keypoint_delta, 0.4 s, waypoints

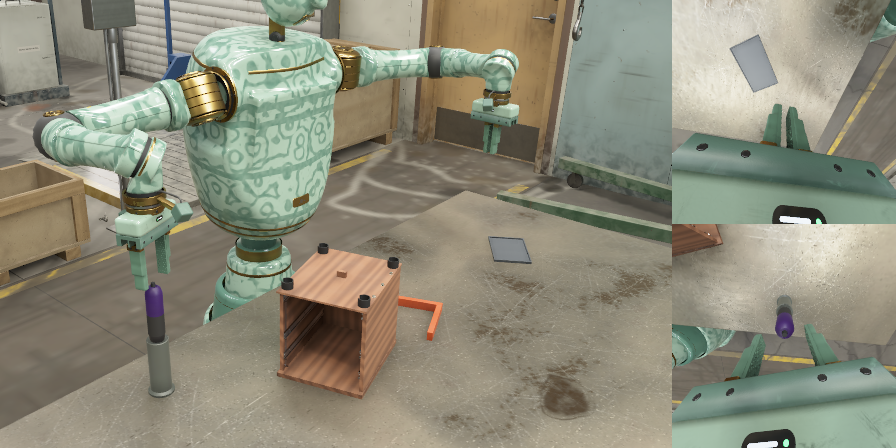R -297 569 1071, 2 100 -2, -34 -1 -94, 56. L 418 544 1768, -1 100 0, -77 0 64, 8. Base. Camera 809, 1 40 92, 100 -3 0

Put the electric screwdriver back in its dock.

R501468499499499501499499501 L500500500497500503504500497
